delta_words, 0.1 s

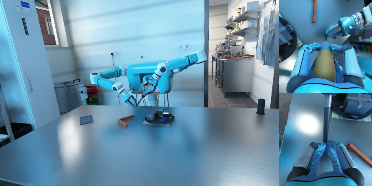R -73 423 1264, 63 75 -22, -71 44 -55, 0, tips 0 -3 123, 6 0 123, 0 6 123, -8 0 121. L 29 302 1232, -58 80 16, -81 -59 -3, 27, tips 0 22 122, 19 0 122, 0 -18 122, -18 0 122. Base. Camera 483, -2 24 97, 100 9 0

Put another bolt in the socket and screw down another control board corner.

R right 1 up 2 tipaway 0t500512492i481500487m500482487r515500490 L right 0 tipaway 9 ccw 13 tipright 3 close 15t500474484i458494458m501540464r539491469 B500500500
